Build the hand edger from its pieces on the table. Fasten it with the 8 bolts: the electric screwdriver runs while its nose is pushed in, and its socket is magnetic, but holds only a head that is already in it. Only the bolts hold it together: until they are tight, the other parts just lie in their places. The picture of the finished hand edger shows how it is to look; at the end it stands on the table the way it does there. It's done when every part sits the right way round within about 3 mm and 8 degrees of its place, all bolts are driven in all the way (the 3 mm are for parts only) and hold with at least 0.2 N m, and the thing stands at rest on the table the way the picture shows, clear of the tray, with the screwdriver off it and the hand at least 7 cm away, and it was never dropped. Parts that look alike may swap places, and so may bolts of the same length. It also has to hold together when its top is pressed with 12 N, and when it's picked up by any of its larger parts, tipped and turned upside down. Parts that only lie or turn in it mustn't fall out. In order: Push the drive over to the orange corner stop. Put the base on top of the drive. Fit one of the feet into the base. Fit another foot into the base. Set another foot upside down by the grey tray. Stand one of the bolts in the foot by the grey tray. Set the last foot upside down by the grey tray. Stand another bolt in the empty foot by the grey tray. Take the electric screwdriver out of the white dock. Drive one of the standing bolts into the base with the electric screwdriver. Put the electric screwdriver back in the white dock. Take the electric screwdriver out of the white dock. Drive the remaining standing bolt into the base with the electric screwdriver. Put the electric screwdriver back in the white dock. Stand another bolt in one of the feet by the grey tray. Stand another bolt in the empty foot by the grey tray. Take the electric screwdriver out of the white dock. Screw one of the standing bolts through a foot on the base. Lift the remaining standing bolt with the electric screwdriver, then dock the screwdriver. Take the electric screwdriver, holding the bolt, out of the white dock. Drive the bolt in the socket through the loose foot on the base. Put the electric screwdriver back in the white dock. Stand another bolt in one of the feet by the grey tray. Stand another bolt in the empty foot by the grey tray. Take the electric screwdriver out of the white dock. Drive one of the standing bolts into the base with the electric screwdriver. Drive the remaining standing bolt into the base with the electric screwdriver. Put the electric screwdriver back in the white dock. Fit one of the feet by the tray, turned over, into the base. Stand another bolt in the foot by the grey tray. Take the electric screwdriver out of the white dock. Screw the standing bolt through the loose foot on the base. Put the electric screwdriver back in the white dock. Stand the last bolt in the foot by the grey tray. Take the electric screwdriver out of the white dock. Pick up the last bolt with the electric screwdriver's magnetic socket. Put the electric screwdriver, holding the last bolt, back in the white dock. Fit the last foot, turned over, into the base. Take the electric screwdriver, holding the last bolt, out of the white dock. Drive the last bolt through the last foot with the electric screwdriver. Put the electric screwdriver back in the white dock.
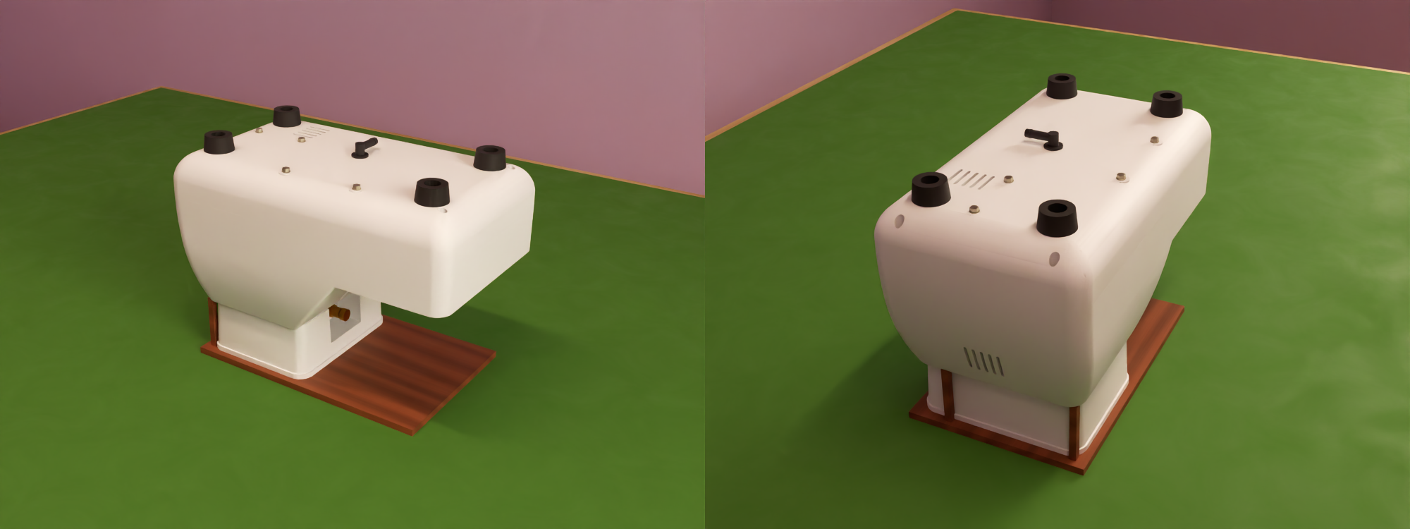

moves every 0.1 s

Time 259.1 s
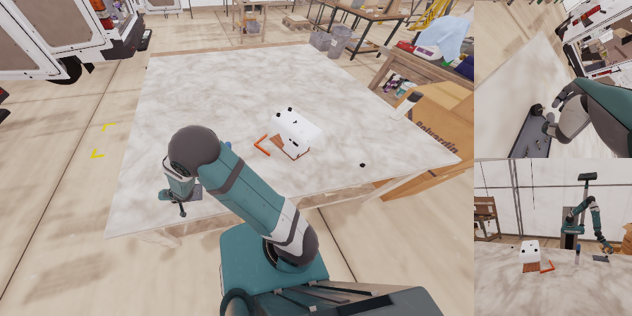C553 R419690330498594535400496505005t518532606i518562608m507543574e480559297

R501499502490510498500t501505498i501495498m500500497
R500499502493507498500t501505498i501495498
R500499501496504499500t500498501i500502501m499500502
R500499500498502500500i499503502m499500502
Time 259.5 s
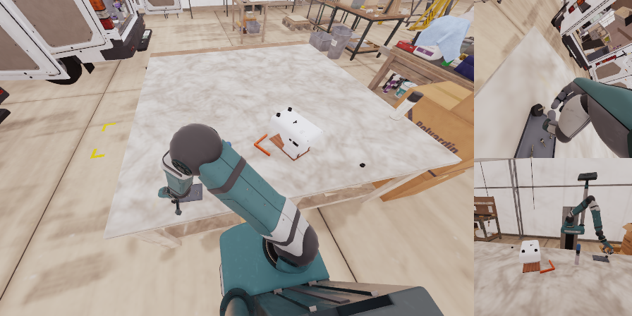C553 R420690330504597524401500517000t518536605i519558606m507543572e481559298

Rm500500502
R500500500
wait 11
Rt500505500i501495500
hold
